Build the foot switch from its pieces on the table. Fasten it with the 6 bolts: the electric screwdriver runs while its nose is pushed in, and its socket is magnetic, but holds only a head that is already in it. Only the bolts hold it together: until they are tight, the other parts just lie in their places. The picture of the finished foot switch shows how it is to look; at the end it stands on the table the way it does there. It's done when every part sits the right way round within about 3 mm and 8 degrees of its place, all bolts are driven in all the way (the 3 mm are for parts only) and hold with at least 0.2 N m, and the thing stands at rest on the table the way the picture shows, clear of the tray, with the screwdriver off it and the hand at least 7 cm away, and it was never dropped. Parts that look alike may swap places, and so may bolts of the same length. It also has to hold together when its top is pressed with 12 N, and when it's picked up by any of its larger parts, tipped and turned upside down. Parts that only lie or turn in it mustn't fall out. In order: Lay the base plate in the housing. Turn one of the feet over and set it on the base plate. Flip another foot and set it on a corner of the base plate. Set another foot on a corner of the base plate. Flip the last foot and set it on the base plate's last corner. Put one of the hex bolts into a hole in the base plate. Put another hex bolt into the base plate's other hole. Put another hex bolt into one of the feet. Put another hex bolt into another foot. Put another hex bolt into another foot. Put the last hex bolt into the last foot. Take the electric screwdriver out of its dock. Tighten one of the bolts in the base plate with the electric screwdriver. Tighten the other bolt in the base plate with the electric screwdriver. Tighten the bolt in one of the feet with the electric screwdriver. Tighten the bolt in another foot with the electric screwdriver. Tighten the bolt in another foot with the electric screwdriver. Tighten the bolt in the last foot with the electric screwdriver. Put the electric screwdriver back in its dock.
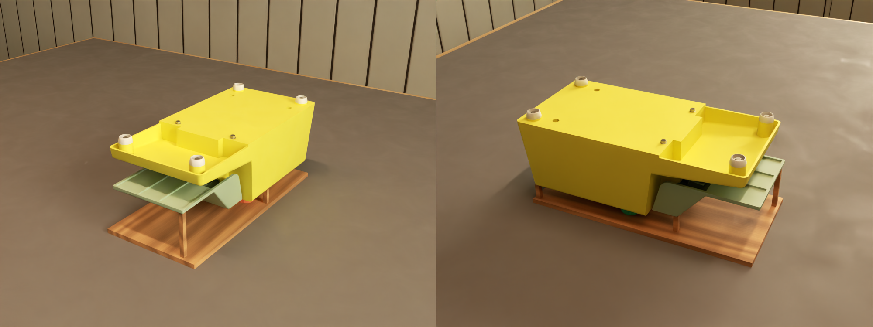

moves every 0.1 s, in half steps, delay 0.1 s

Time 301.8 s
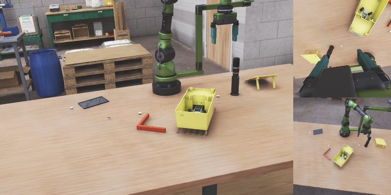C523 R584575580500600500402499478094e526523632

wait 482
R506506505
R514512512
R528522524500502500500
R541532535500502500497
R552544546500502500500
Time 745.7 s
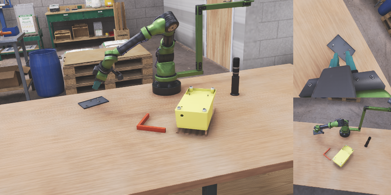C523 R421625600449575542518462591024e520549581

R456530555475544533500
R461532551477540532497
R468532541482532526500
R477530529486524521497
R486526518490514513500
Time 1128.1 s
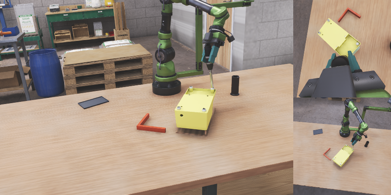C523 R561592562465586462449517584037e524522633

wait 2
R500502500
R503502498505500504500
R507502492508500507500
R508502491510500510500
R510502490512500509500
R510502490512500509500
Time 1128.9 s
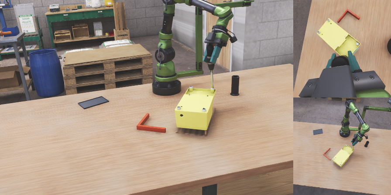C523 R562592560461585466448510585037e528523630

R510504493512500509500
R506504495
R500504497504500502500
hold
hold
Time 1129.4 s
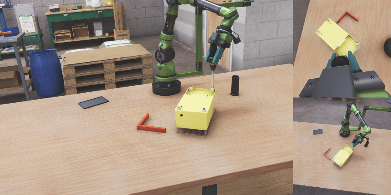C523 R564592558457585471448503585037e533525626

R500502500
hold
Re496500491
hold
hold
hold
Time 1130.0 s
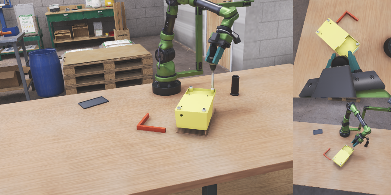C523 R564592558457585471448502585037e532525625

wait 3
R498506501
R498508501
hold
R500508500
hold
R498508501
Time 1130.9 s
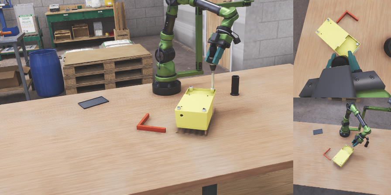C523 R564593558457585471448503585037e532525625

R498508501
hold
hold
R498508501
hold
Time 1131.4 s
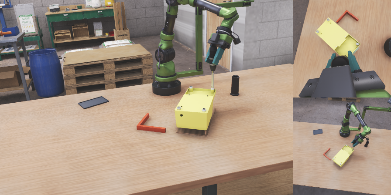C523 R564593558457585471448503585037e532525625

R498508501
hold
R500510500
hold
hold
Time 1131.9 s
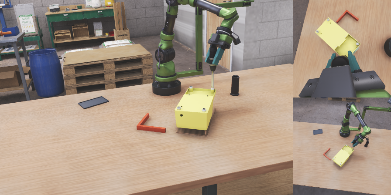C523 R564593558457585471448502585037e532525625

R498506501
hold
hold
hold
hold
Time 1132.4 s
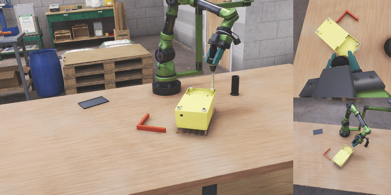C523 R564593558457585471448502585037e532525625

hold
hold
hold
hold
hold
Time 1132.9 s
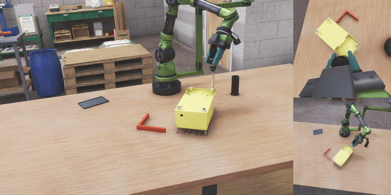C523 R564593558457585471448502585037e532525625

hold
R498508501
hold
R498508501
hold
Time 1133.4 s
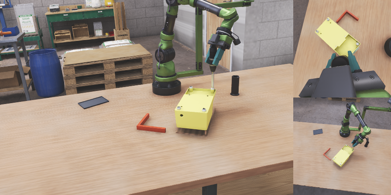C523 R564594558457585471448503585037e532525625

R498508501
hold
R498510501
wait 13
R498506501
R498502501
R498500501
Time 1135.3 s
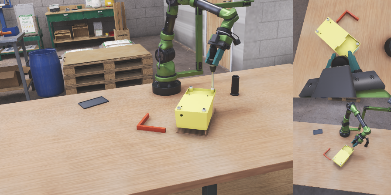C523 R564594558457585471448503585037e532525625

R500500503501500502500
R509500506496500511500
R520500513490500520500
R524502515488500524500
R524504515488502524500
